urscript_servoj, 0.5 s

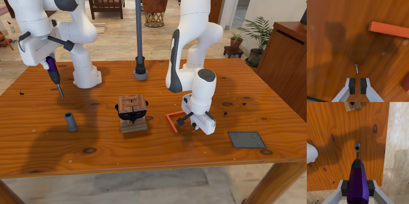R joints -14 -25 16 139 8 64 -87, 479 -335 359, 0 1 -100, 99 -10 0, 32. L joints 41 27 -24 137 31 21 104, 532 253 41, 0 0 -100, -92 -40 0, 9. Camera 1118 3 669, -78 6 -63, 7 100 1
servoj([-0.2476, -0.4319, 0.2749, 2.4301, 0.1356, 1.1238, -1.5213]) # right
rq_move(153) # right
servoj([0.7187, 0.4689, -0.4141, 2.3925, 0.5472, 0.3670, 1.8102]) # left
rq_move(226) # left

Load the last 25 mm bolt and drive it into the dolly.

servoj([-0.2476, -0.4337, 0.2752, 2.4292, 0.1345, 1.1249, -1.5205]) # right
rq_move(180) # right
servoj([0.7102, 0.5032, -0.3990, 2.3771, 0.5908, 0.3535, 1.8522]) # left
